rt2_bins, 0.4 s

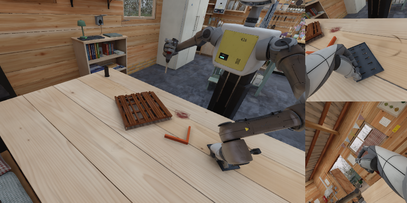R 484 -141 416, 0 98 19, 92 -7 38, 0, tips 25 84 119, 25 93 111, 6 53 84, -12 47 80. L 568 373 13, -24 26 -94, 38 91 15, 0, tips 18 -40 122, 19 -61 124, 7 -47 80, -11 -43 72. Base. Camera 1104 475 605, -50 -65 -57, -83 55 9

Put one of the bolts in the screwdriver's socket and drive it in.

0 128 128 128 128 128 128 254 128 128 128 128 128 128 128 128 128 128 128 128 126 128 122 128 128 128 255 128 128 128 128 128 128 128 128 128 128 128 128 128 128 128
